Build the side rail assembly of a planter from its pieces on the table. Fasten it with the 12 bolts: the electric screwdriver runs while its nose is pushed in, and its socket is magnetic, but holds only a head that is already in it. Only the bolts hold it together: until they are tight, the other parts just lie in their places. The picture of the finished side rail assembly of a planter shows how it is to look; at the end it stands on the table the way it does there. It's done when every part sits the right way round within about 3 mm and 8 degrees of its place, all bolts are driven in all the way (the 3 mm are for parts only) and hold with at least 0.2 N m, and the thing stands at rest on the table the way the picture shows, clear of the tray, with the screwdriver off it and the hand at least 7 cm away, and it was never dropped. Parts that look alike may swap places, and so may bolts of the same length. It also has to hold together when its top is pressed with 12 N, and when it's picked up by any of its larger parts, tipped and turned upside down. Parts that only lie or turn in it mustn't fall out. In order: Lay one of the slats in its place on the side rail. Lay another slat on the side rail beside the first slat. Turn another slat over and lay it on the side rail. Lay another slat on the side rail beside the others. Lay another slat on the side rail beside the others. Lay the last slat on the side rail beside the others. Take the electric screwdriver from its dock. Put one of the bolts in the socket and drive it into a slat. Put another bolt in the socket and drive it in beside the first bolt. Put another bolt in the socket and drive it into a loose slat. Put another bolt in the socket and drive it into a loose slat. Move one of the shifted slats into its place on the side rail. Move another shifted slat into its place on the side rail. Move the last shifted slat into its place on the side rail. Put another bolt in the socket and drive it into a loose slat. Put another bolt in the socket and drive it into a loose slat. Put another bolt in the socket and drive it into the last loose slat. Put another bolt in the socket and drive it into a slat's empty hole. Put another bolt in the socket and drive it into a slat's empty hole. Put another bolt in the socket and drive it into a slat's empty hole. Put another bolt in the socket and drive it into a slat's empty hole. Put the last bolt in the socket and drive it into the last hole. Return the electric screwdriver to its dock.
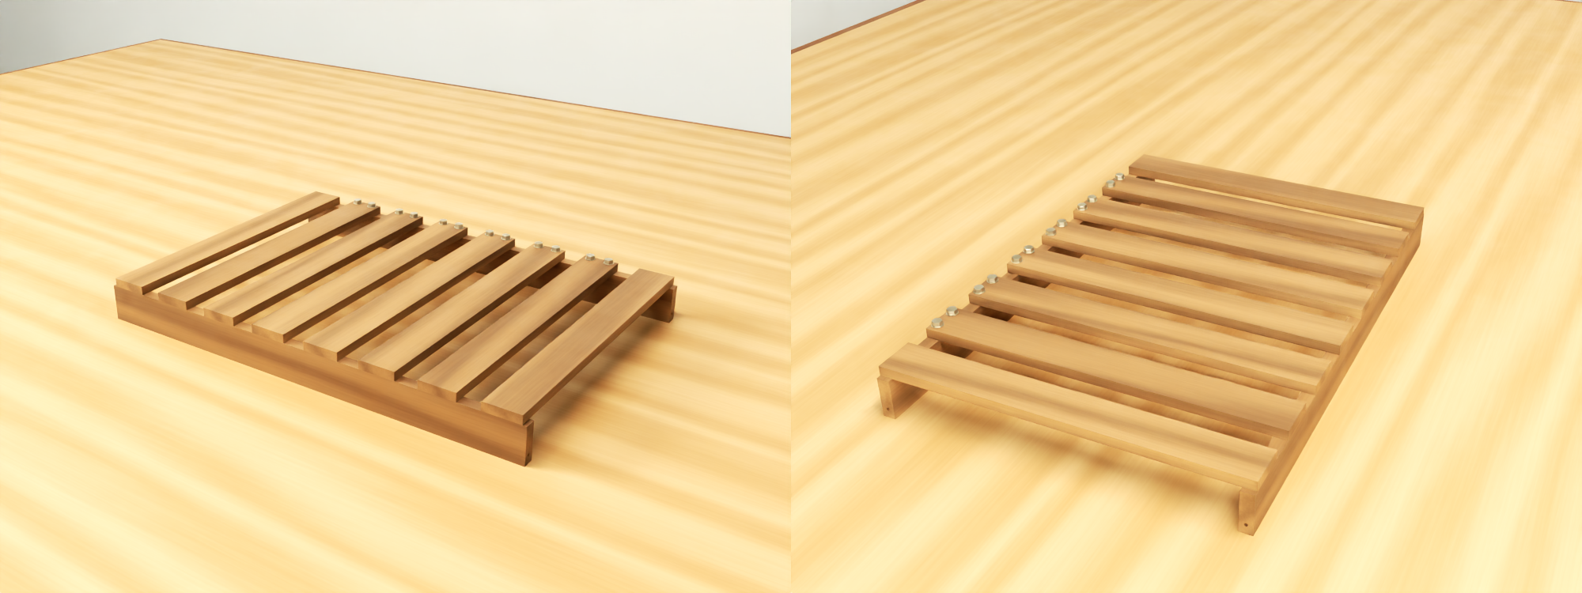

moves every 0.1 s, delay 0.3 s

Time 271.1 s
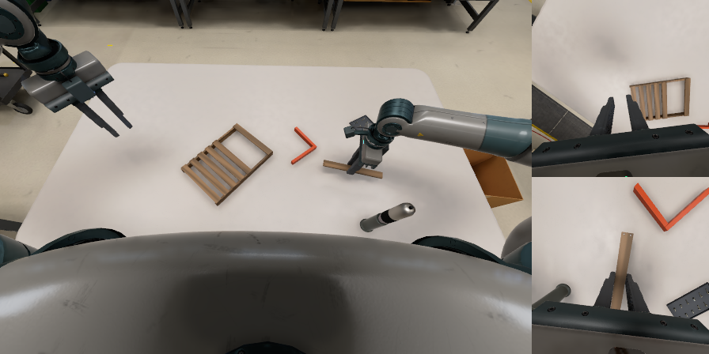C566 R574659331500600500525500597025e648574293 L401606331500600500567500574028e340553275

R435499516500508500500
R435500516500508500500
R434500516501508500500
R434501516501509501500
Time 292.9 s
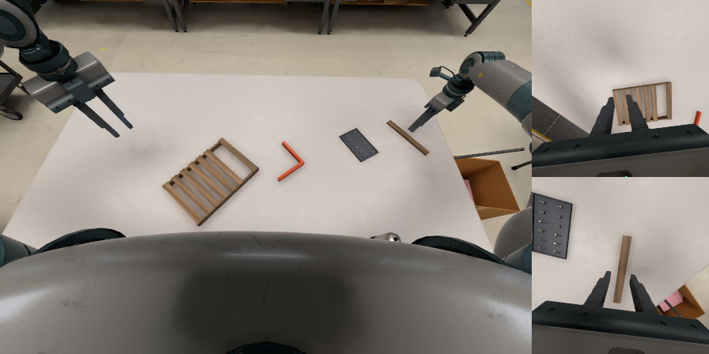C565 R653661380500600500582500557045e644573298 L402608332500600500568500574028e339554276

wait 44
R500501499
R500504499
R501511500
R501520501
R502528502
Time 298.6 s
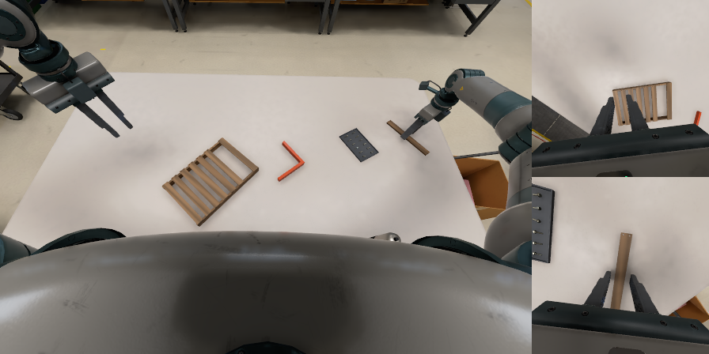C565 R654677381500600500582500557045e637581302 L402608332500600500568500574028e339554276

R500500498500500500478
hold
hold
R500499499
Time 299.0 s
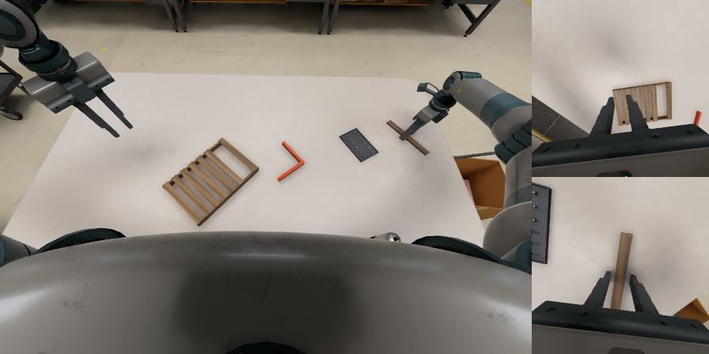C565 R654677381500600500582500557045e637581303 L401608332500600500568500574028e339554276

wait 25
R499495499
R499489498
R497476498
R494461498
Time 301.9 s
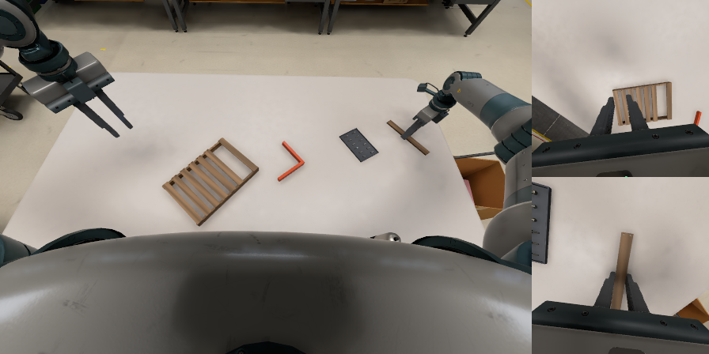C565 R654678381500600500582500557025e637581303 L402608332500600500568500574028e339554276

R483455497
R468459494500499500500
R452472490500498500500
R441484488
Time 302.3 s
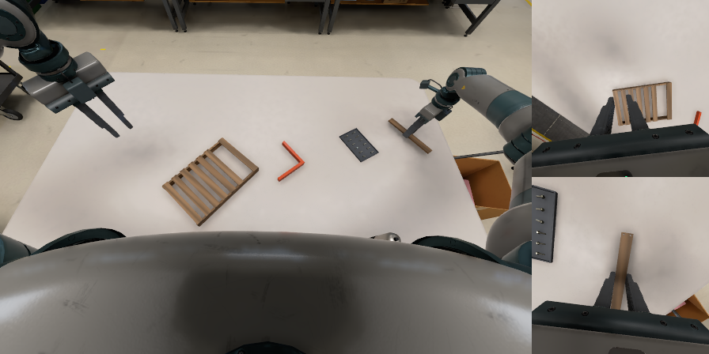C565 R653670380500600500582500557025e641577299 L402608332500600500568500574028e339554276

R436493487500498501500
R434497487500498501500
R434498487500498501500
R434498487500498501500
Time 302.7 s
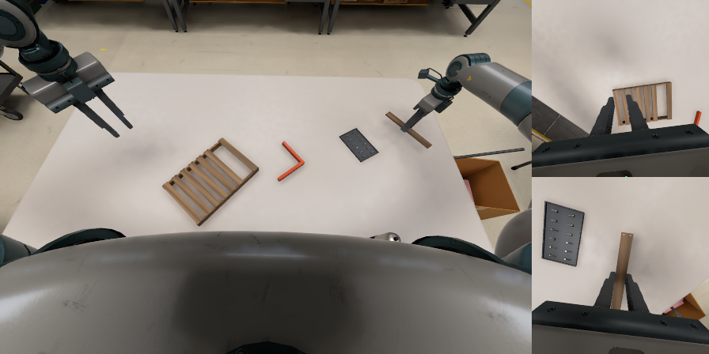C565 R639661378501600500581499559025e646574295 L401608332500600500568500574028e339554276

R433499486500498501500
R433499486499497501500
R432500486
R432500489
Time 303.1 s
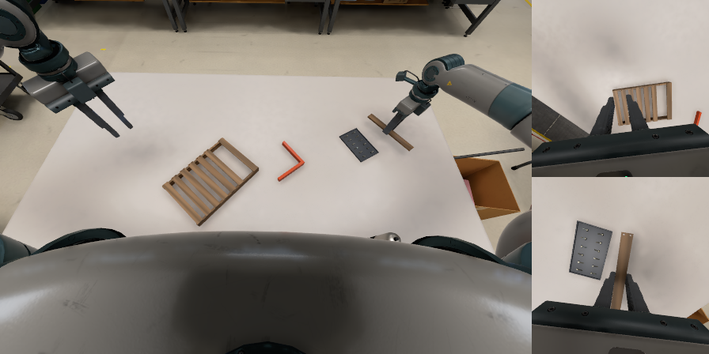C565 R621661375501600501580499560025e645574295 L402608332500600500568500574028e339554276

R433499490500498500500
R433498490e479507523
R433497489500497500500
R432497488
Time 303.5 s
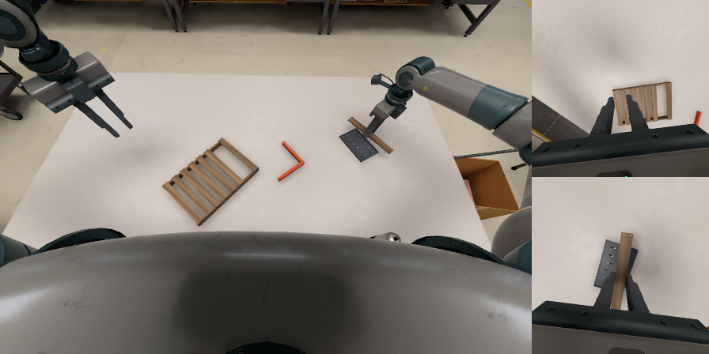C565 R600661371500600500578500562025e642577299 L402608332500600500568500574028e339554276

R432498488500497501500
R433499488
R434500488500498501500
R435499488500498501500
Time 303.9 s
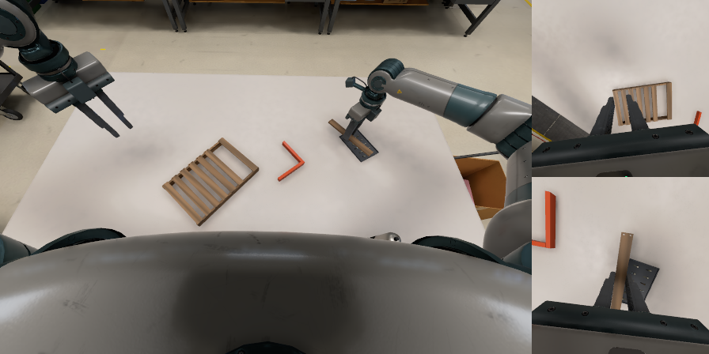C565 R579661367501600500577499564025e635579306 L402608332500600500568500574028e340554276

R435498487500498500500
R434498486500498500500
R434498486500498500500
R433499487500497501500
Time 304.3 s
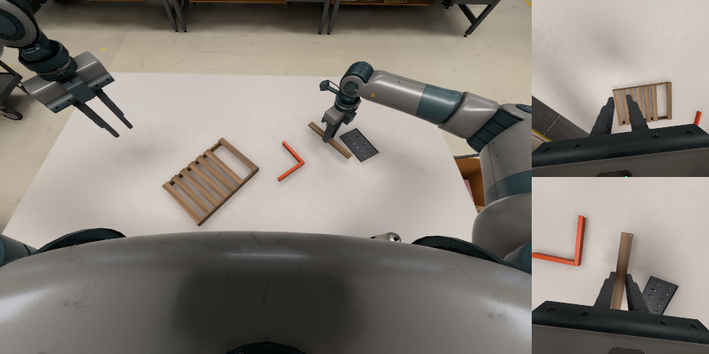C565 R558661364500600500575500566025e626583313 L402608332500600500568500574028e340554276

R435500488
R435502487500497501500
R436502487
R436500486500498500500
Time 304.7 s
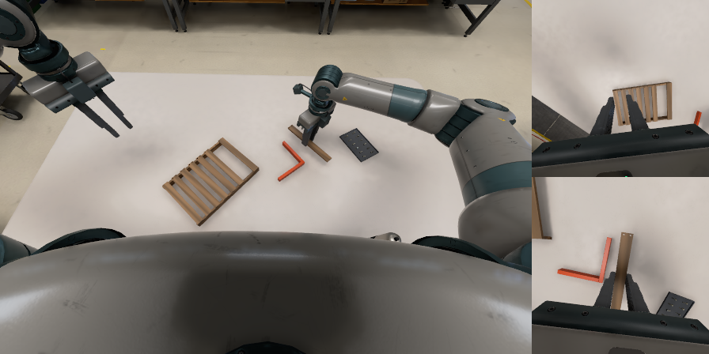C565 R537660360500600500574500567025e613587321 L402608332500600500568500574028e340554276

R435499486500498500500
R435499486500498500500
R435500486500498500500
R435500487501498500500
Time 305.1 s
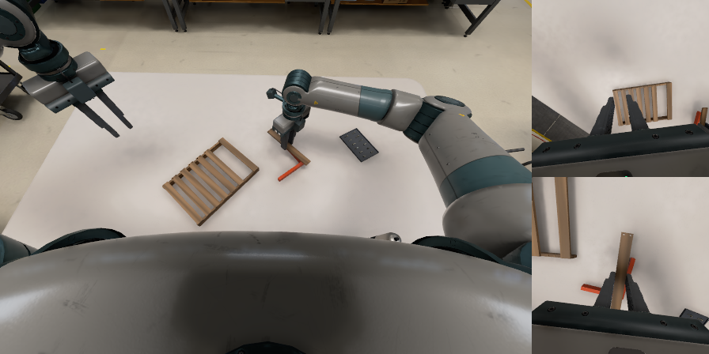C565 R514661355500600500572500569025e593592329 L402608332500600500568500574028e340554276

R435500488501498501500
R435498489501497501500
R436498489
R436499489500498500500
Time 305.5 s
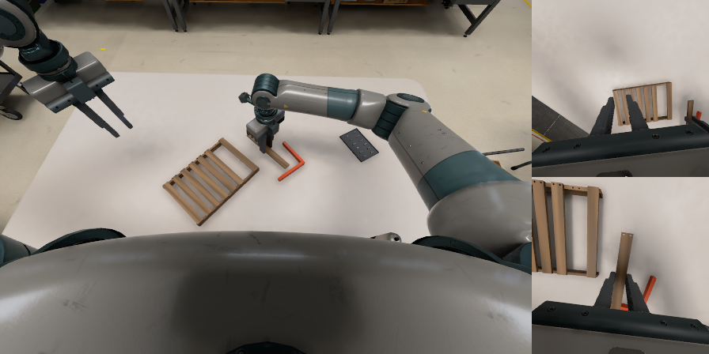C565 R496661352501600500571500571025e579593332 L402608332500600500568500574028e340554276

R441503489500498500500
R451510490
R466515491
R481515493
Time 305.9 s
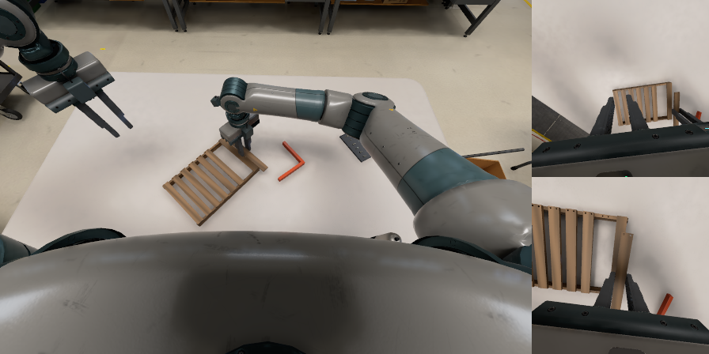C565 R473661348500600500569500573025e555594333 L402608332500600500568500574028e340554276

R492511496
R498506498
hold
hold
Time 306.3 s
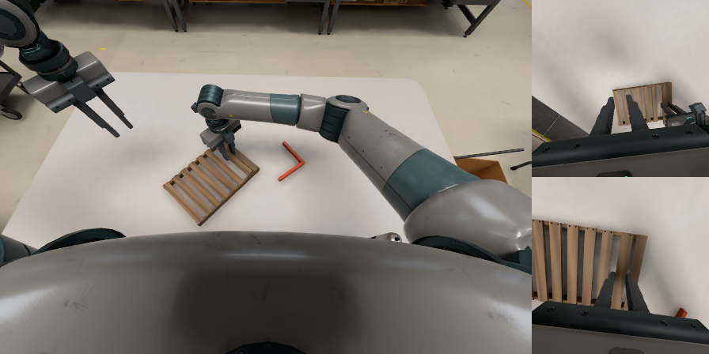C565 R463665346501600500568500573025e547595332 L402608332500600500568500574028e341554276

hold
hold
hold
hold
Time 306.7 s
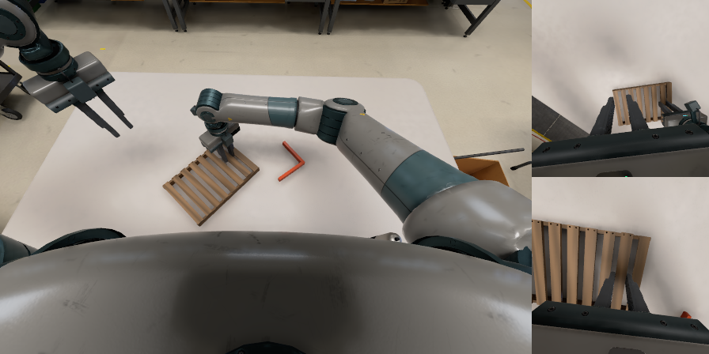C565 R462667345500600500568500573025e546596331 L402608332500600500567500574028e340554276

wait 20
R501501499
R501504500
R502507500
R502508500
R501508500
R501507500
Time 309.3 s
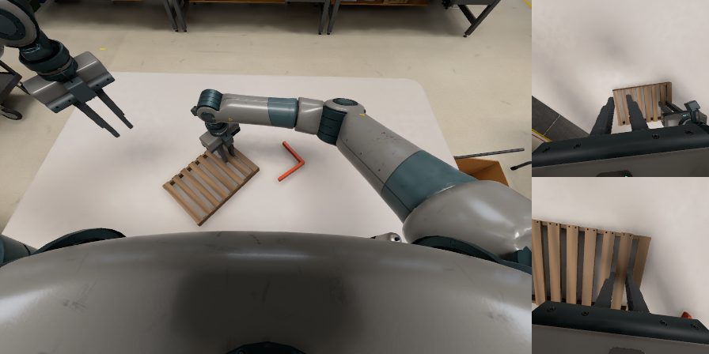C565 R462668345500600500568500573025e546597331 L402608332500600500568500574028e340554276

R501505499
R501505499
hold
R501502499
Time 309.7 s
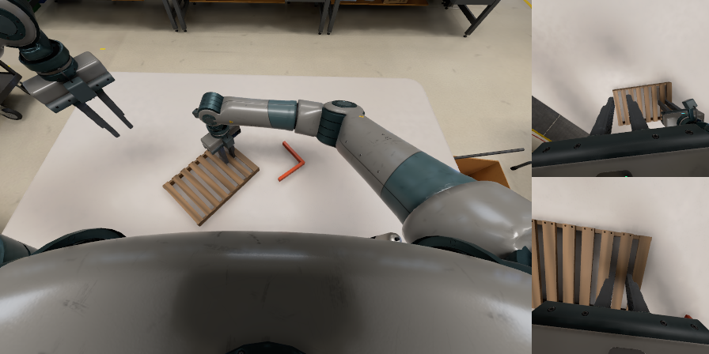C565 R462671346500600500568500573025e546598330 L402608332500600500568500574028e340554276

hold
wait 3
Re499493503
hold
hold
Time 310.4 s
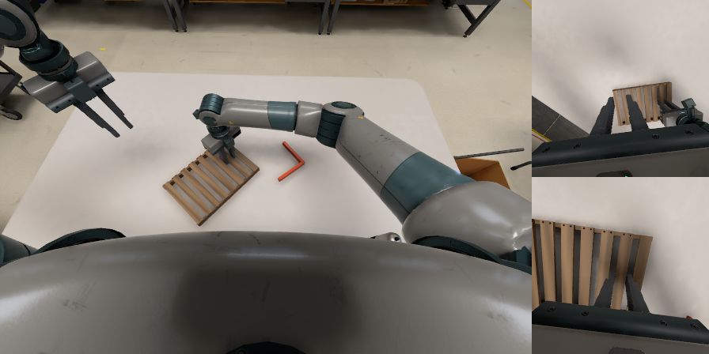C565 R462672346500600500568500573025e546598330 L402608332500600500568500574028e340554276

hold
hold
hold
hold
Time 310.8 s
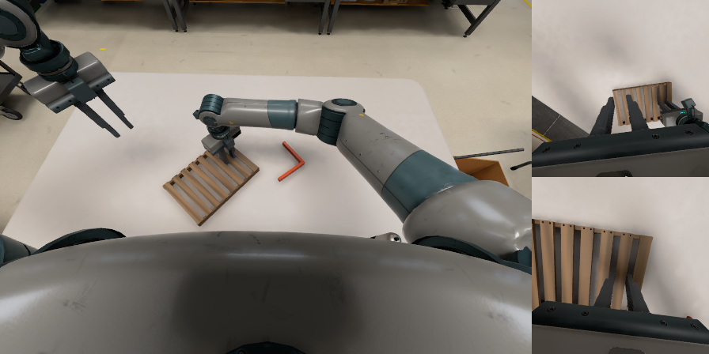C565 R462672346500600500568500573025e546597331 L402608332500600500568500574028e340554276

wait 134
R501500499500500500504
hold
hold
hold
hold
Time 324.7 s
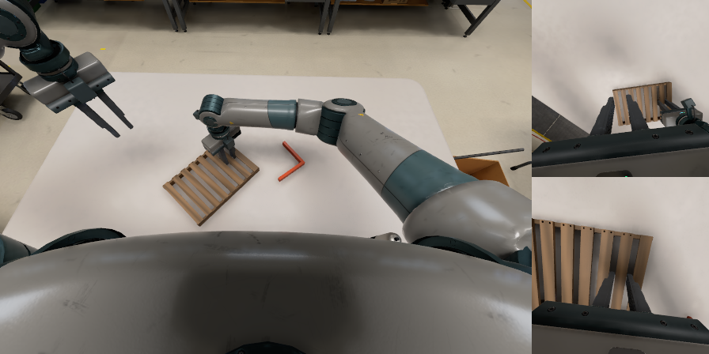C565 R462672346500600500568500573029e546597331 L402608332500600500568500574028e340554276

R501498499
R501496500
R501493500
R501487499
R504472500
R510458501500499500500 L502499499
R526457504500495500500 L508499499500499500500
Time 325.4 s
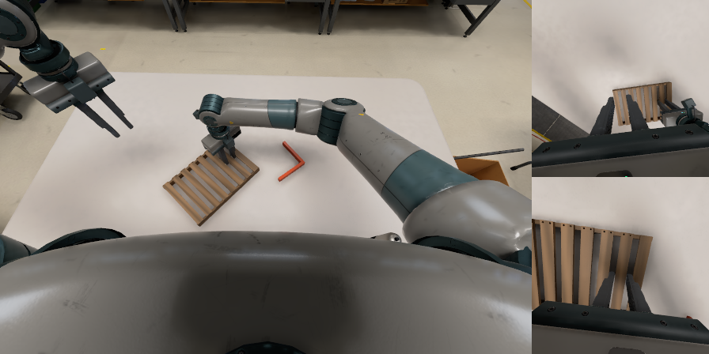C565 R462671346500600500568500573029e546596331 L402608332500600500568500574028e340554276

R544466505500490500500 L517499500500497500538
R559480506500487500500 L533499501500495500500
R568488506500486500500 L549498502500493500500
R571493506499485500500 L560498502500491500500
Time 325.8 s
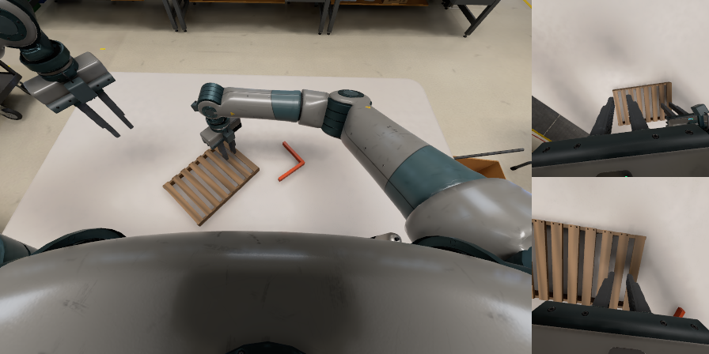C565 R466660347500600501566499575029e553590335 L403608332500600500567500574028e341554277

R572495507499485500500 L565498501500489500500
R571496507499485500500 L566498499500489500500
R570496507500486499500 L566497498500489500500e540500558
R570497506500486499500 L567498497500489500500e543492556
